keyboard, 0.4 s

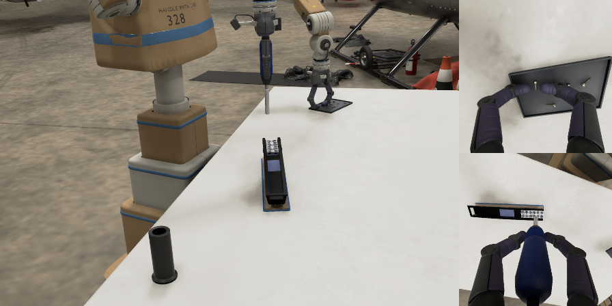R 80 297 1315, 0 100 -1, 5 1 100, 26, tips 0 -22 146, 0 21 146. L 303 557 1805, 0 100 0, 78 0 63, 13, tips 0 15 130, 0 -14 130. Base. Camera 558, -2 37 93, 100 6 0

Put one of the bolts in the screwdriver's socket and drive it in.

R> x15 L> f1 s1 x4 thumb 0 -1 0 index 0 3 -1
